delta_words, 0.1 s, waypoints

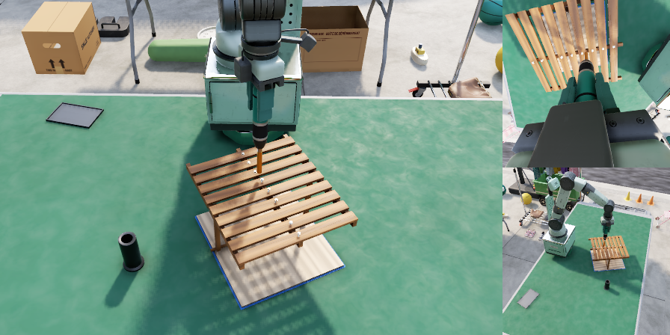R 16 553 761, 0 100 0, -42 0 91, 31. Camera 910, 0 68 73, 100 0 0

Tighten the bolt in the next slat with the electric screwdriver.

R right 2 up 1 near 7 cw 1 close 31
